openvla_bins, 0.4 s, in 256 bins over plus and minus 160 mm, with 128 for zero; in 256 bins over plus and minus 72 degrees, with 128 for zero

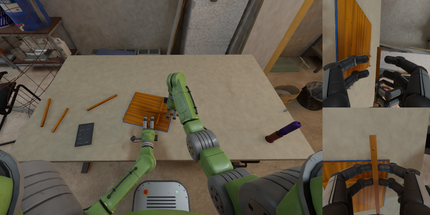R 62 49 819, -4 69 73, -18 71 -68, 7, tips 18 -14 129, 18 10 128, -18 11 128, -18 -12 128. L -67 75 781, 0 -69 72, 1 -72 -69, 31, tips 18 24 130, 18 -23 130, -18 -23 130, -18 23 130. Base. Head 0 56. Camera 1561, 0 -56 -83

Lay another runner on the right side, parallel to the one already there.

144 122 128 131 155 156 0 128 128 128 128 128 128 128 128 128 128 128 128 96 134 120 93 127 127 63 128 128 128 128 128 128 128 128 128 128 128 128 128 128 128 128 128
